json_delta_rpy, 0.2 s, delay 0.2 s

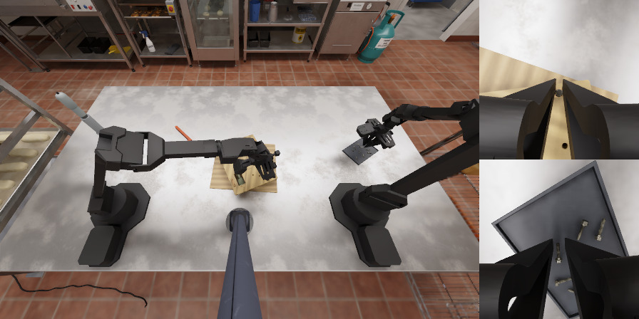R 352 -604 781, 0 0 -100, -99 -12 0, 11. L 205 -134 833, 10 -51 -86, -98 -21 1, 6. Head 0 60. Camera -93 0 1412, 50 0 -87, 0 -100 0

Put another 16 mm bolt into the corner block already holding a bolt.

{"right": {"position": {"x": 0.4, "y": -0.1, "z": -2.0}}, "left": {"position": {"x": -0.1, "y": -0.5, "z": -1.3}, "grip": 0.00}}
